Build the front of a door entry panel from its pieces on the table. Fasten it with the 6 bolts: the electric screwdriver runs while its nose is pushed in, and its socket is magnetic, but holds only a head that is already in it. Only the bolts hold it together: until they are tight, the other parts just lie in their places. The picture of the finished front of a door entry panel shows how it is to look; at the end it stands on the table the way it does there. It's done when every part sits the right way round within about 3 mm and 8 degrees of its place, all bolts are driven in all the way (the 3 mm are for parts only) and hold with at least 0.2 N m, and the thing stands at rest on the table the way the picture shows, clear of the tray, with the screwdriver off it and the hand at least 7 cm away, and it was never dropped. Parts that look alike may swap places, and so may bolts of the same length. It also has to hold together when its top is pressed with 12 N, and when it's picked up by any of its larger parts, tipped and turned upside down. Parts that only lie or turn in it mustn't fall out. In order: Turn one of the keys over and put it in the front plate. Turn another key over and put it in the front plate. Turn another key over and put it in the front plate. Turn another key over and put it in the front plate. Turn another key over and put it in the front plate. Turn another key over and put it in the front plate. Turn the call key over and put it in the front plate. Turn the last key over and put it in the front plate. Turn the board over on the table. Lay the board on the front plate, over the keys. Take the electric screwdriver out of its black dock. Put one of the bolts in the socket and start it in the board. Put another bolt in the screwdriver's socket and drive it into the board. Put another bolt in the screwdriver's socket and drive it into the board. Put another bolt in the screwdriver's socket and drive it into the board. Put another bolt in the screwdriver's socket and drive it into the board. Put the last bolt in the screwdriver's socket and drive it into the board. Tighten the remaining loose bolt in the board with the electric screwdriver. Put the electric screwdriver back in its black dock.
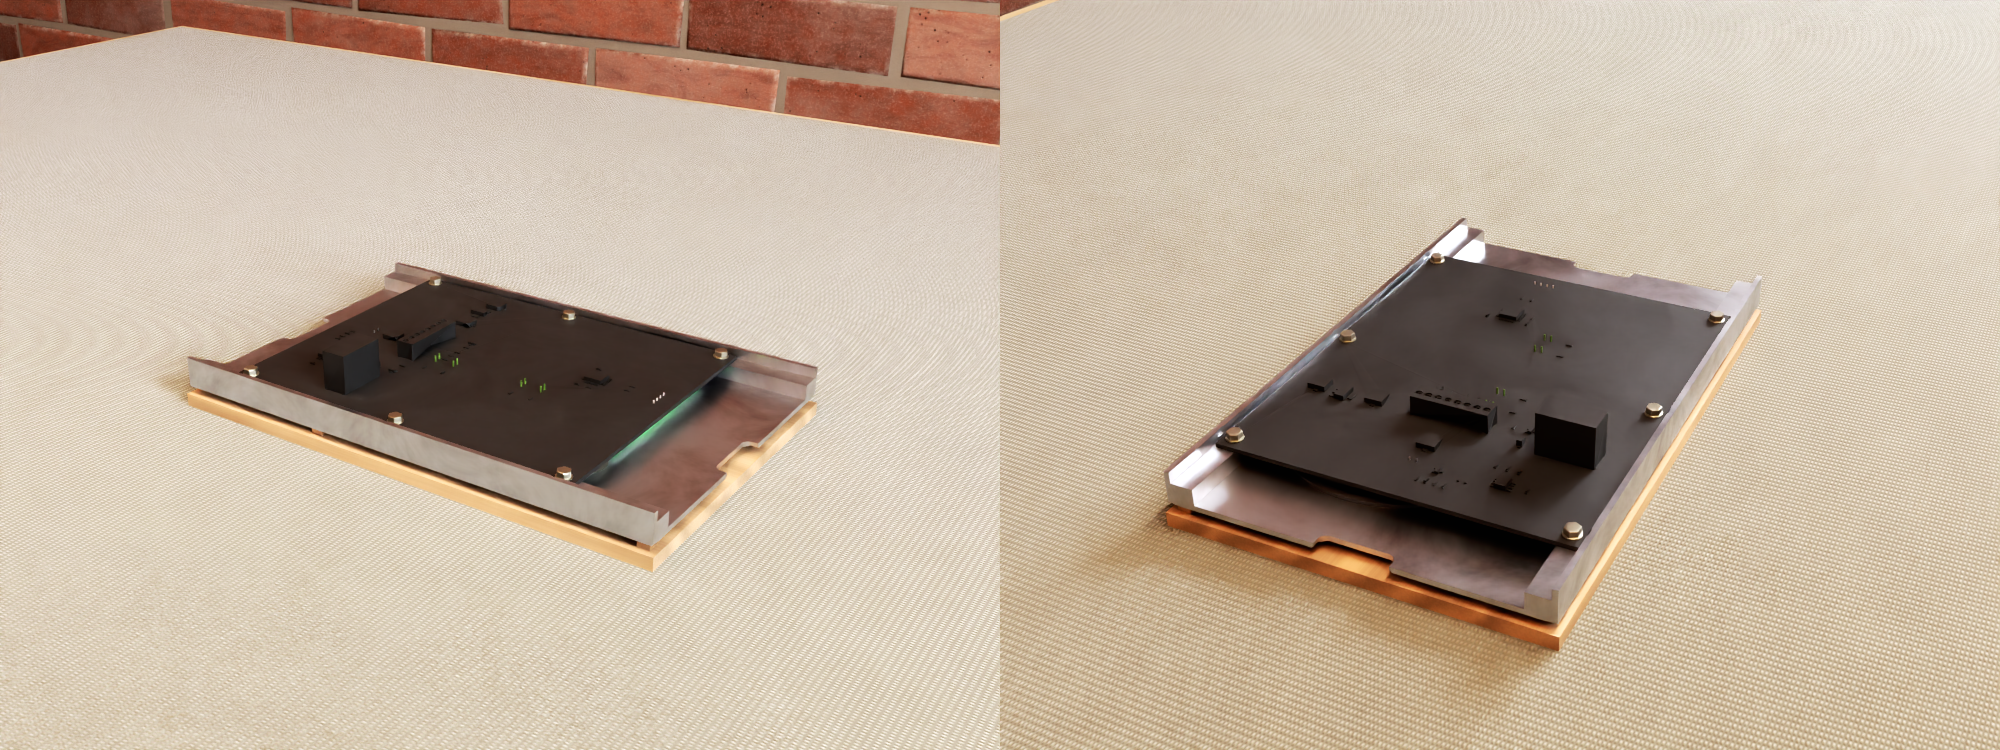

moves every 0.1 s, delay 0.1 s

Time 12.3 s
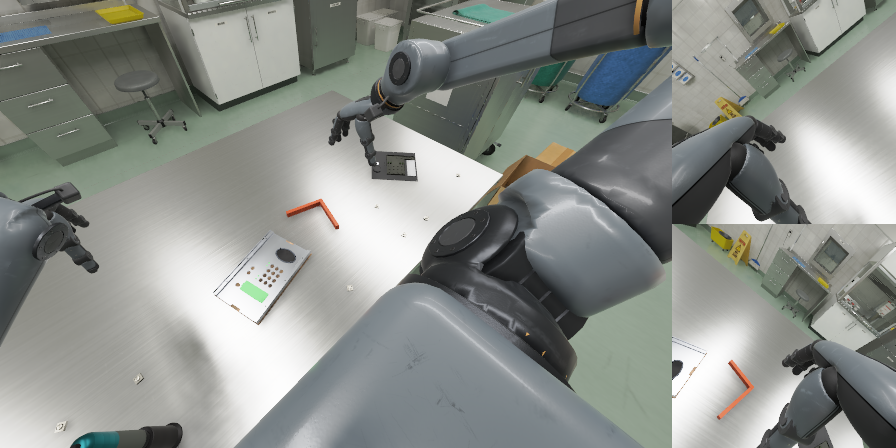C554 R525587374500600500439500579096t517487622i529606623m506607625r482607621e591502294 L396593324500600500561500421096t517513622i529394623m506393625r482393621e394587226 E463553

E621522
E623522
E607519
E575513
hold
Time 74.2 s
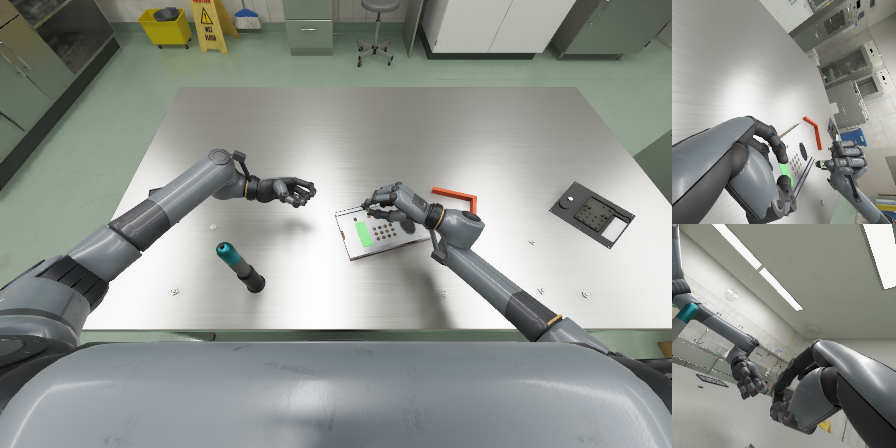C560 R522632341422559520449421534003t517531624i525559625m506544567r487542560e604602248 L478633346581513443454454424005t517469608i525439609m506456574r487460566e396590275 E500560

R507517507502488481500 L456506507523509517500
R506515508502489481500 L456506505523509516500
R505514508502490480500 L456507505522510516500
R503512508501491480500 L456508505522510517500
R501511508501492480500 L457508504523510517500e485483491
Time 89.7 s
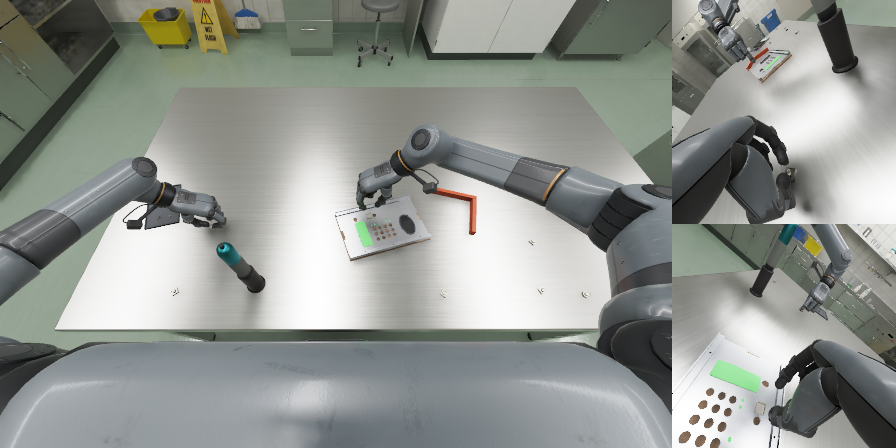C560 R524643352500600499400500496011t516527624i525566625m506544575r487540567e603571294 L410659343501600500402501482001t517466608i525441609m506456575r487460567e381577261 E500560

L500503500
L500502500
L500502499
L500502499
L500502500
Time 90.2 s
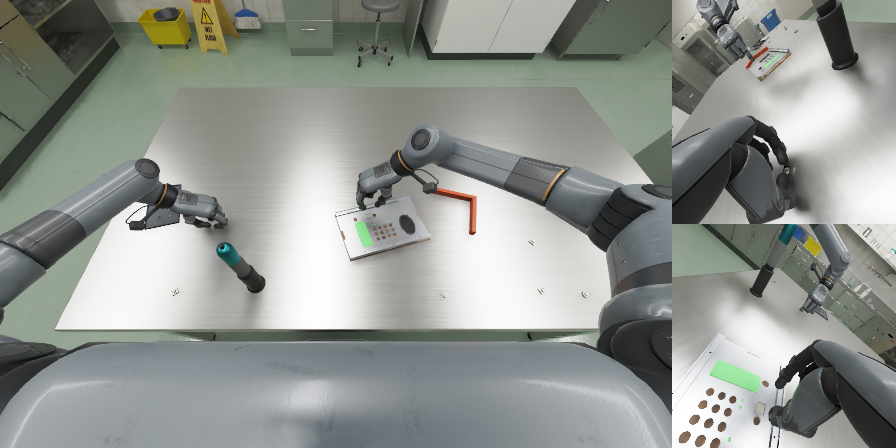C560 R524643352500600499400500496011t516527624i525566625m506544575r487540567e603571294 L410660343501600500402501483001t517466608i525441609m506456575r487460567e382577261 E500560

L500500500
hold
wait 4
Lt500498500i500501500
Lt500494500i499505500
hold
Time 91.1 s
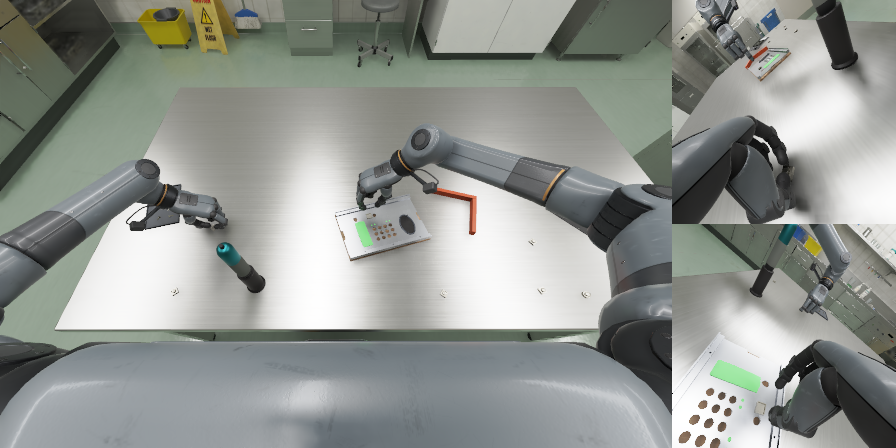C560 R524643352500600499400500496011t516527624i525566625m506544575r487540567e603571294 L410660343501600500402501482000t517464608i525442609m506456575r487460567e382577261 E500560

Li499505500
Lt501500499i500502499
Lt501497497i500504497m500500498r500500498
Lt501495497i500505496m500500497r500500497
Lm500500497
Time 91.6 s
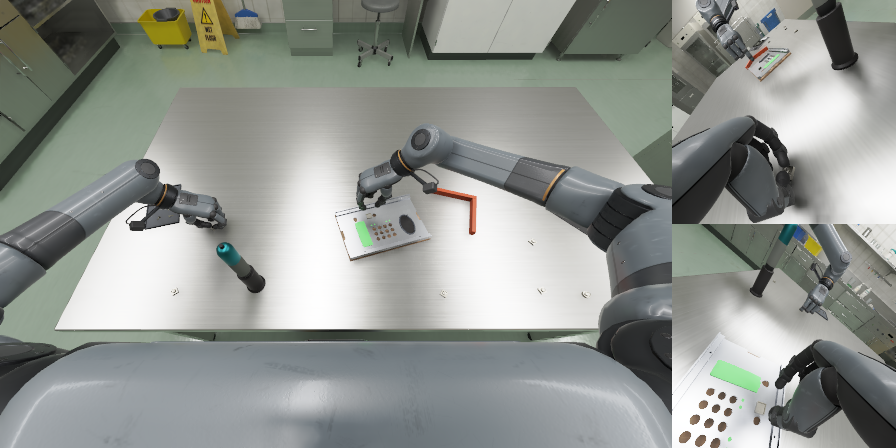C560 R524643352500600499400500496011t516527624i525566625m506544575r487540567e603571294 L410660343501600500402501482000t517464607i525444609m506456574r487460565e382577261 E500560

Lm500500497r500500497
Lm500500497r500500497
Lm500500497r500500497
Lm500500497r500500497
Lm500500497
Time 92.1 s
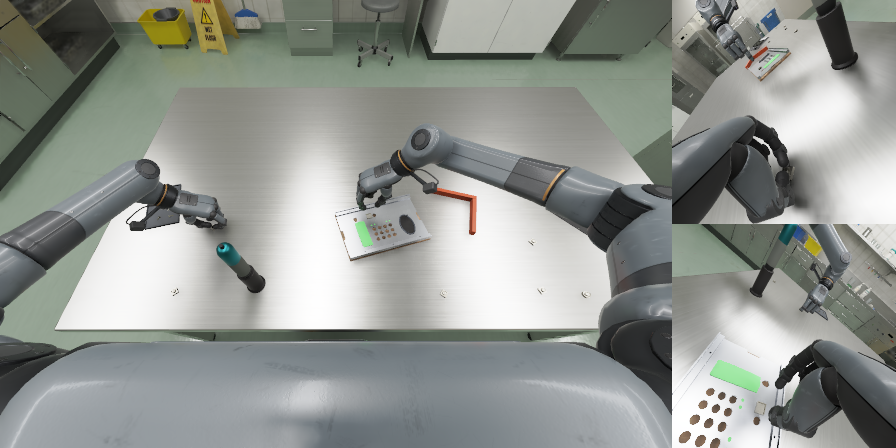C560 R524643352500600499400500496011t516527624i525566625m506544575r487540567e603571294 L410660343501600500402501482000t517464607i525444609m506456569r487460561e382577261 E500560

Lm500500497r500499497
Lm500500497
hold
Lm500499498r500499499
hold
Lr500499499
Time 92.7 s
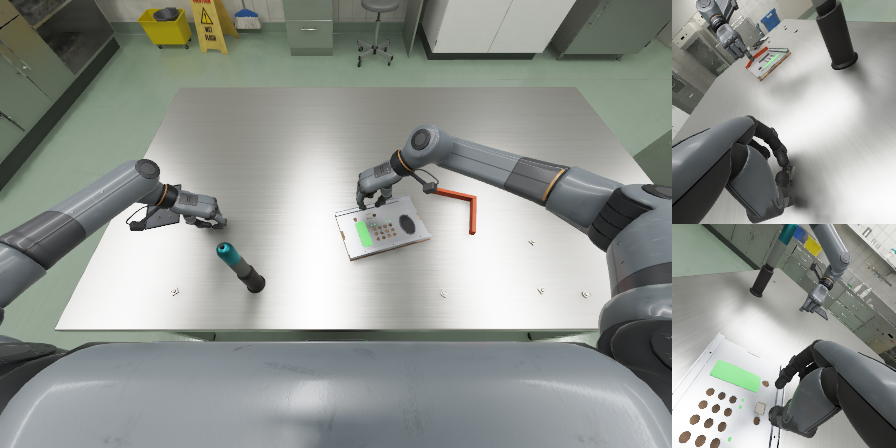C560 R524643352500600499400500496011t516527624i525566625m506544575r487540567e603571294 L410660343501600500402501482000t517464607i525444609m506455564r486457556e382577261 E500560

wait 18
R500499500 L500499500
R500496500500501501500 L500496500
R500493499500501503500 L501492499
R501494498499502505500 L505487498
R501496498499503506500 L510484498499500500500
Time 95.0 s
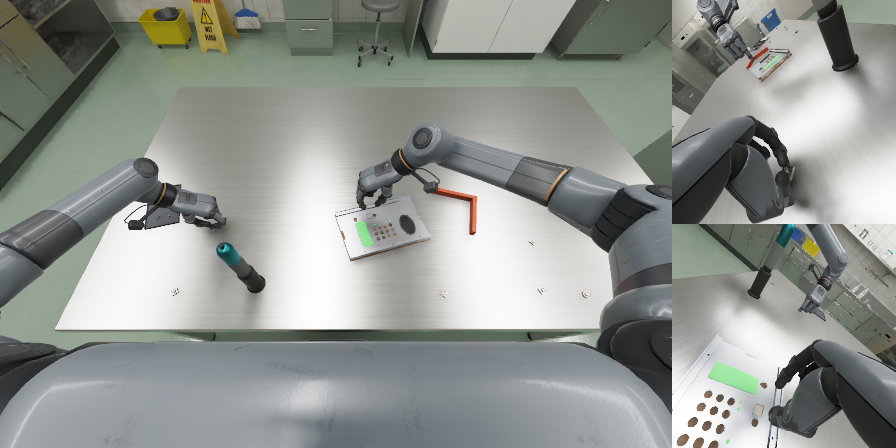C560 R524641352497600499400497497011t516527624i525566625m506544575r487540567e604571293 L410658342501600500402501482000t517464607i525444609m506455564r486457556e381576260 E500560

R501496497499504507500 L515484498497498500500
R500496497500504507500 L518486498494497500500
R500496496500504508500 L521488498490495500500
R500495496499505509500 L522490499488492500500
R501495495499505509500 L523491499487491500500
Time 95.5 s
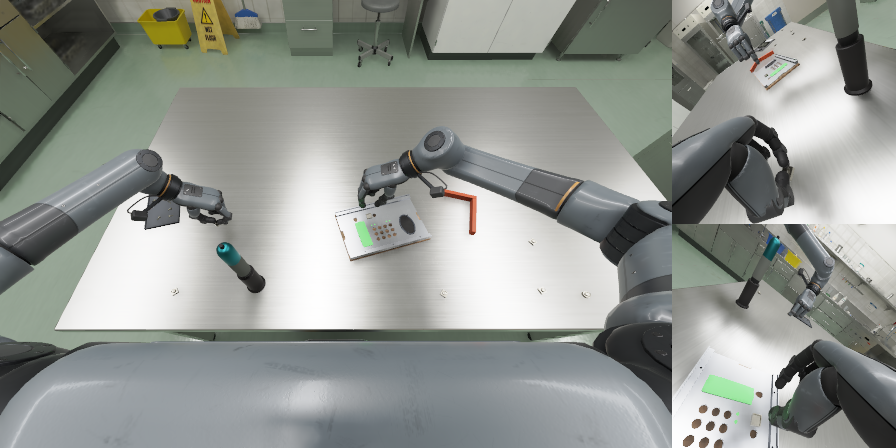C560 R523639350483599499402483505012t516527624i525566625m506544575r487540567e608575287 L419651341501599489403498476000t517464608i525444609m506455564r486457556e380574262 E500560

R501496494499506509500 L522491499486492499500
R501495494500506510500 L522492500486492499500
R501495495500506510500 L522492501486491499500
R501495495500505510500 L523493500486491499500
R501495495500505509500 L522494500487491499500
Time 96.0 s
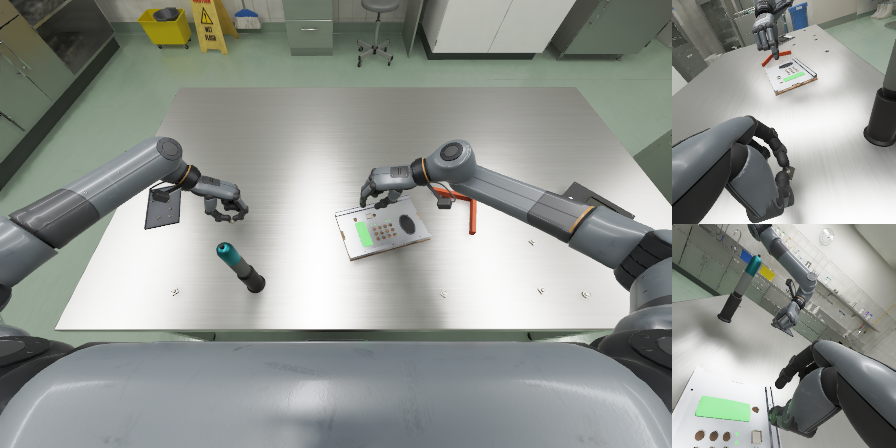C560 R523636347466594500407466516012t516527624i525566625m506544575r487540567e612579277 L432646340506593464408491462000t517464608i525444609m506455564r486457556e384575270 E500560

R502495495500506509500 L522494500487490498500
R502495495500506510500 L522494500487490498500t502494498
R501495495500506510500 L522495499487490498500
R501494495500506509500 L522495500487490498500e506501510
R501494495500506509500 L522495500487491498500
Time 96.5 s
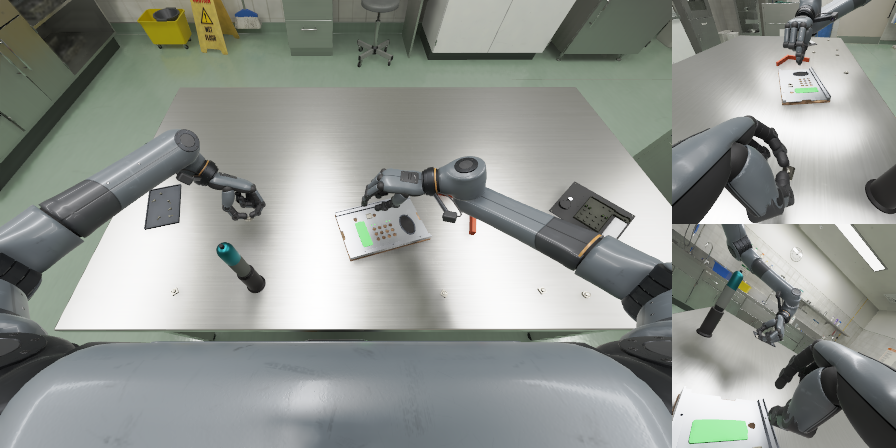C560 R524632345450586505417450525012t516527624i525566625m506544575r487540567e614584268 L444642339517581444416483449000t517464608i525444609m506455564r486457556e388578275 E500560

R501495495500506510500 L521494500488491497500
R501495495500506510500 L521495499488490497500
R501495495500506509500 L520495500488490497500
R501495495500506509500 L521496500488490497500
R501495496500506509500 L521497500488490497500
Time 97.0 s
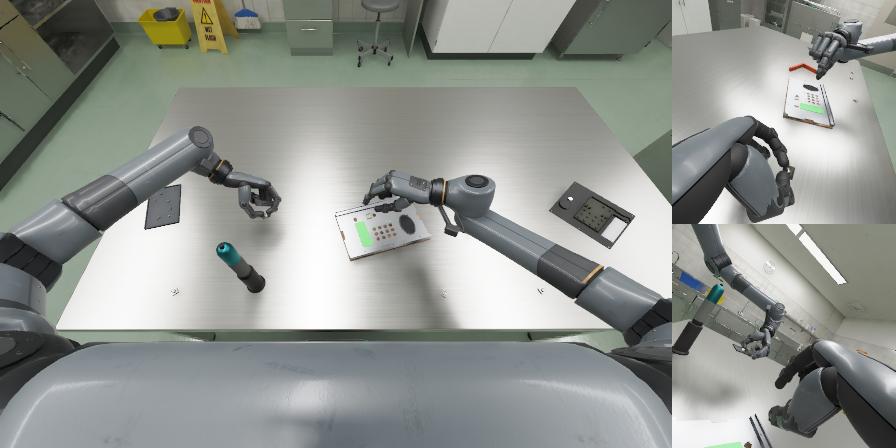C560 R524629343437576511430437534012t516527624i525566625m506544575r487540567e613590257 L456639339532565431424474440000t517463608i525444609m506455564r486457556e391580278 E500560

R501494496500506509500 L520496500488490496500
R500494495501506510500 L520495500488491496500
R500495494501505510500 L520495499488491496500
R501496494500505509500 L520496499488491496500
R501496495500506509500 L519496500488490496500
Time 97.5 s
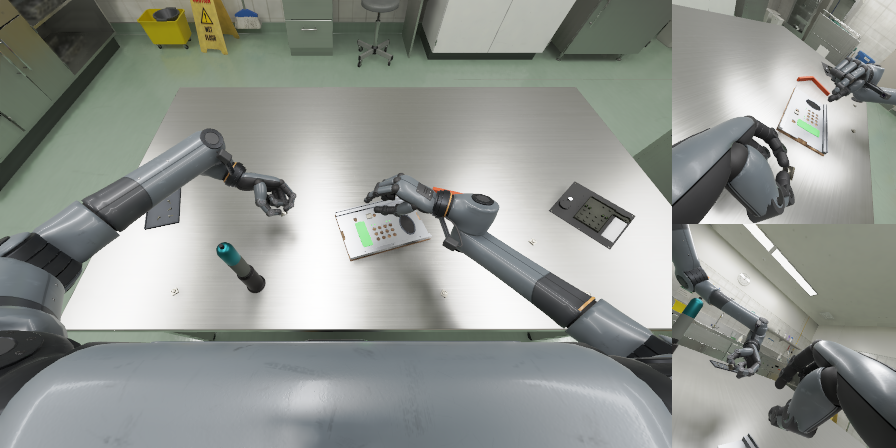C560 R524626340426564519446426540012t516527624i525566625m506544575r487540567e610597246 L468636338549545425433464435000t517463608i525444609m506455564r486457556e394584280 E500560

R501495496501507509500 L519495501489490496500t502494497
R500495496501506509500 L518495500489491496500
R500495496501505509500 L517496500489491495500
R499496496500505508500 L518497500488491495500
R499497496500505507500 L519496500488492495500e504504500
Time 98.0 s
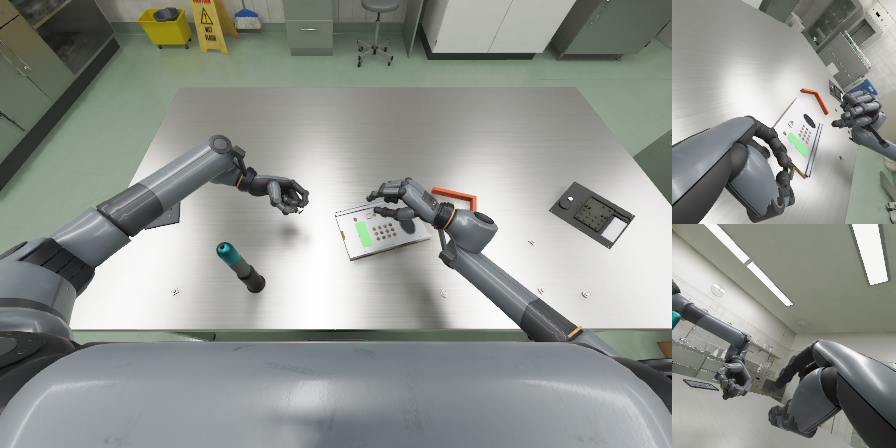C560 R524623338419551528464418545012t516527624i525566625m506544575r487540567e604603236 L479633339565524428442454433000t517464608i525444609m506455564r486457556e396587279 E500560

R499496497501505507500 L519496500489492495500
R499496498501504507500 L518497501489491495500
R499497498500503506500 L517497500489492495500
R499498498500503505500 L517496500489492495500
R499498498500503504500 L518496501489492494500
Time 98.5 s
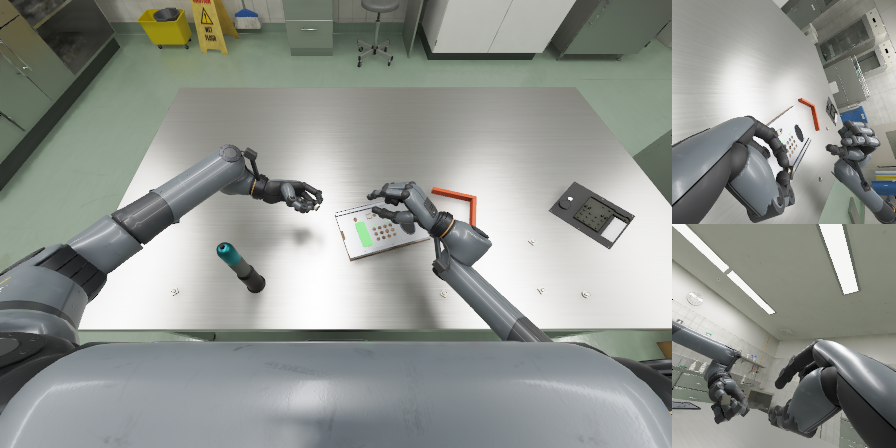C560 R524621337415540535479414547012t516527624i525566625m506544575r487540567e598607230 L490630339577500437447444436000t517464608i525444609m506455564r486457556e399590278 E500560

R499497499500503504500 L518496500489492494500
R499498499501503504500 L517495500489492494500
R497498498501502504500 L517495499489493494500t501494497
R496498499500501502500 L516496500489493494500
R495497500 L515496500489493494500
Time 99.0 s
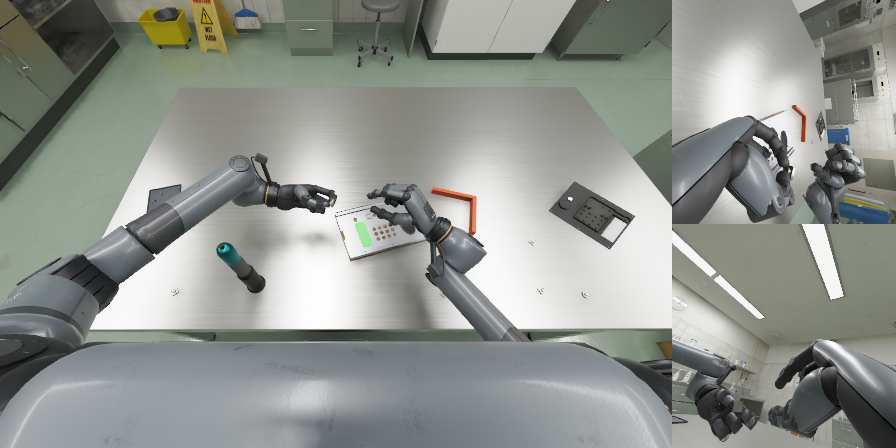C560 R523619336415534539486413547012t516527624i525566625m506544575r487540567e593609227 L500627340584479450449437441000t517463608i525444609m506455564r486457556e402595276 E500560

R494498501 L514496499491494495500
R494500502 L513496499492495495500
R495501502 L512497499494497496500
R496501501 L511497499496498498500e502501502
L512495498
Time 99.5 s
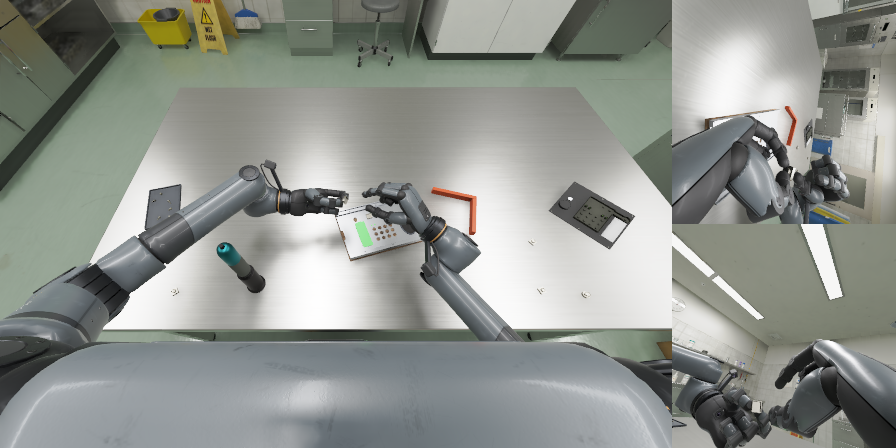C560 R520619337415534539486413547012t516527624i525566625m506544575r487540567e592610228 L506625340585466460448434445000t517463608i525444609m506455564r486457556e404598275 E500560

L511495498
L507497499
L502499500
hold
hold
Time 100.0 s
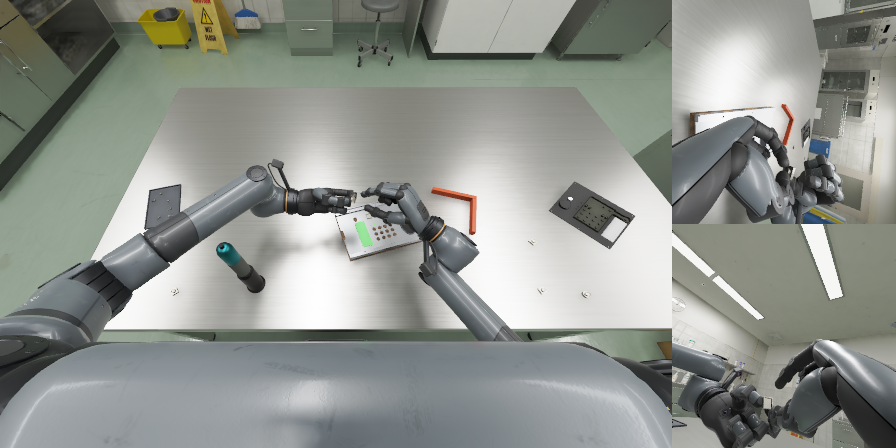C560 R520619337415534539486413547012t516527624i525566625m506544575r487540567e592610228 L510623339585466461449434446000t517463608i525444609m506455564r486457556e404597275 E500560

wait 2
Li500505498
R499500501
R495502503502500499500
R490503505503499499500
R488504507503498499500
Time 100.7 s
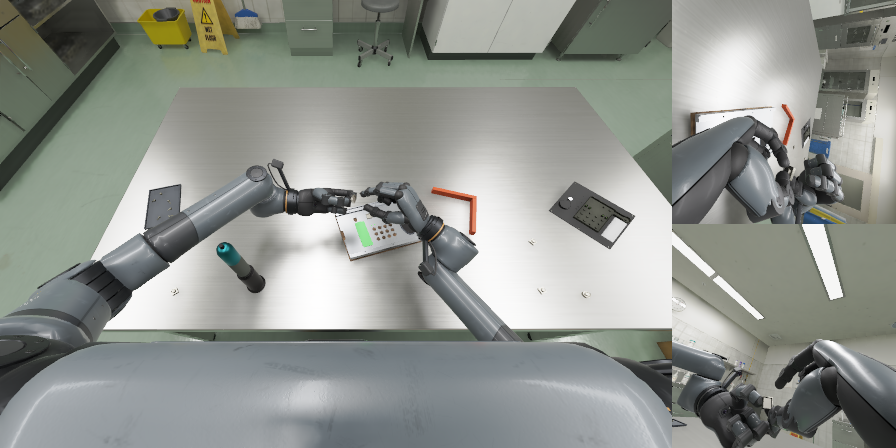C560 R518620338415534539485412545012t516527624i525566625m506544575r487540567e591611230 L510623339585466461449434446000t517463608i525444609m506455564r486457556e404597275 E500560

R489504507503499499500
R493503505
R495501502
R496502501
R496502502
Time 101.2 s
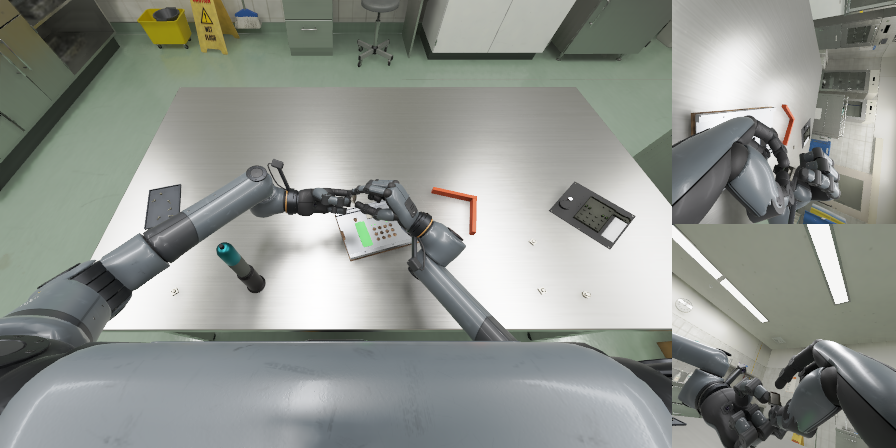C560 R514621341415534539484411542012t516527624i525566625m506544575r487540567e588613234 L510623339585466461449434446000t517463608i525444609m506455564r486457556e404597275 E500560

hold
hold
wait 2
Rt500501500i500498500 Lt502494497
Rt500506500i499493500
hold
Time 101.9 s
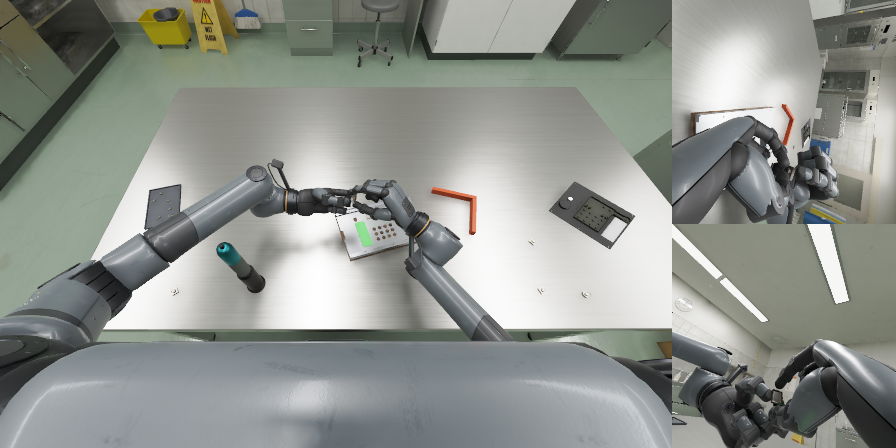C560 R513621341415534539484411542009t517528624i525564626m506544575r487540567e588613234 L510623339585466461449434446000t517463608i525444609m506455564r486457556e404597275 E500560

Rt500505500i499493500
Ri500497499
Rt501504499i500494498m500500499r500500499
Rt501506498i499493497m500500497r500500497
Rt501507498i499492498
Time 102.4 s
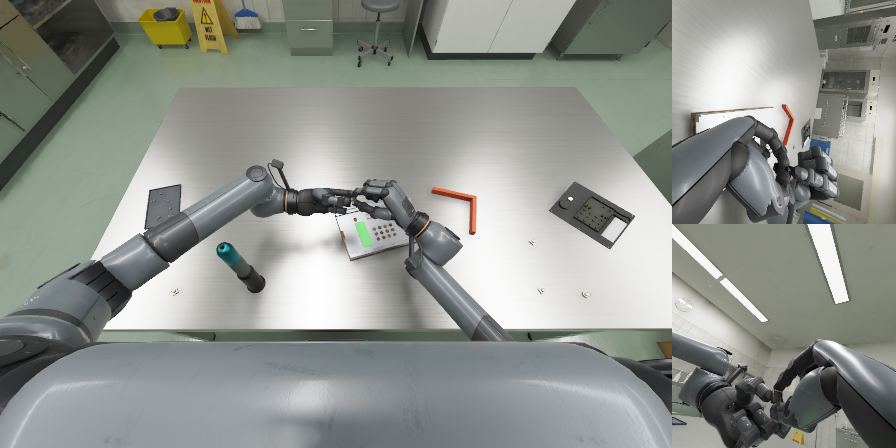C560 R513621341415534539484411542003t516532624i525559625m506544574r487540566e588613234 L510623339585466461449434446000t517463608i525444609m506455564r486457556e404597275 E500560

Rm500500497r500500497
Rm500500497r500500497
Rm500500497r500500497
Rm500500497r500501498
Rr500501498
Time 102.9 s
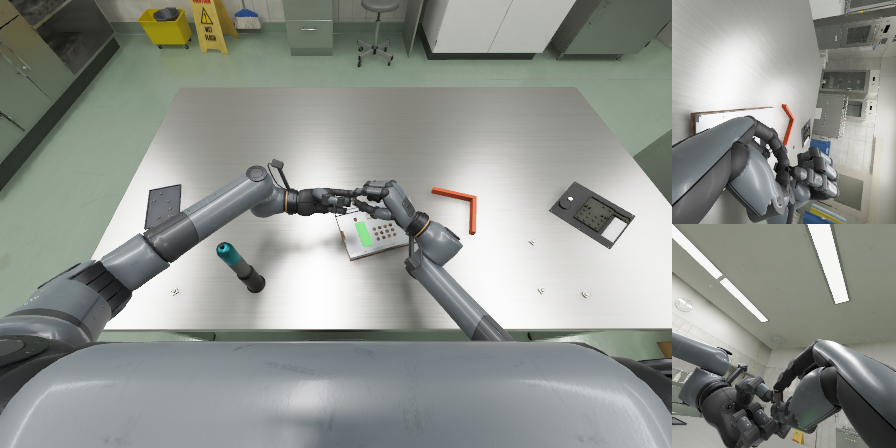C560 R513621341415534539484411542003t516532624i525559626m506544568r487541560e588613234 L510623339585466461449434446000t517463608i525444609m506455564r486457556e404597275 E500560

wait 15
Rt502506499
hold
hold
hold
Lt502495497
Lt501498499i500502499
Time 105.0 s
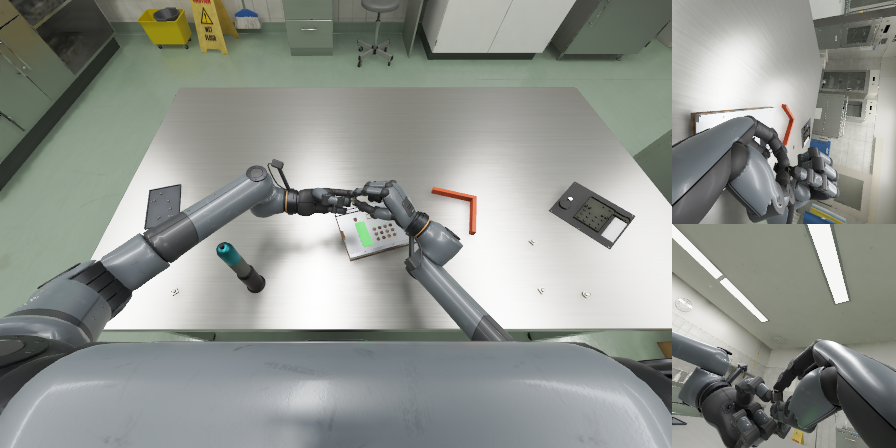C560 R513621341415534539484411542003t516532624i525559626m506544568r487541559e588613234 L510623339585466461449434446000t517463608i525444609m506455564r486457556e404597275 E500560

Lt500501500i500499500
hold
Lt500502500i500498500
Lt500503500i500497500
Lt500504500i500496500m500501504r500501504
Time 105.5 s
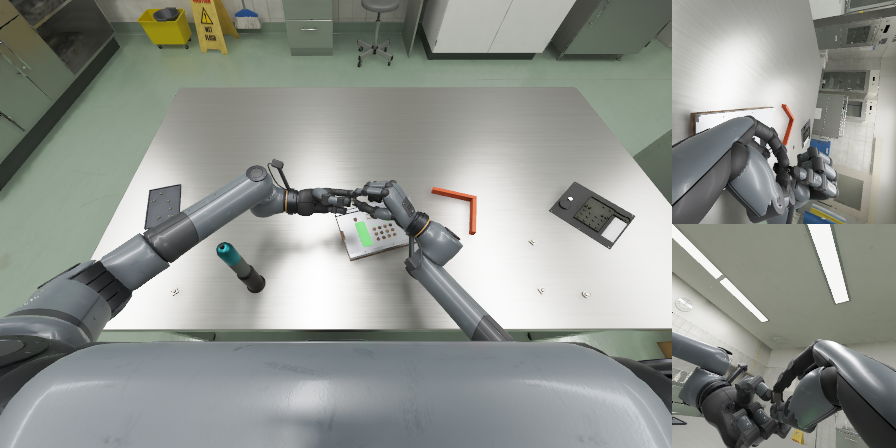C560 R513621341415534539484411542003t516532624i525559626m506544568r487541559e588613234 L510623339585466461449434446000t517465608i525442609m506455564r486457556e404597275 E500560

Rt501506498 Lm500501507r500501505
Lt500502500m500501507r500501505
Lm500500506r500501505
Lm500500504r500501505
R501500499 L498501501m500500503r500501504
